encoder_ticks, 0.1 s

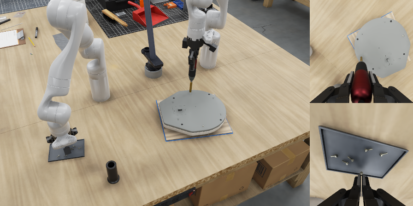R joints -23 44 15 106 5 51 31, 308 -573 799, -43 0 -91, 0 -100 0, 2. L joints 44 11 -7 112 2 58 -98, 282 69 982, 1 1 -100, 71 -70 0, 34. Camera 1199 -571 1741, -67 32 -67, 44 90 0
1786,2551,2215,3258,2110,2629,2406,2,2546,2172,1965,3318,2075,2703,935,34

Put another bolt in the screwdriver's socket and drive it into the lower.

1780,2507,2198,3256,2110,2676,2440,0,2546,2174,1965,3323,2075,2695,934,20
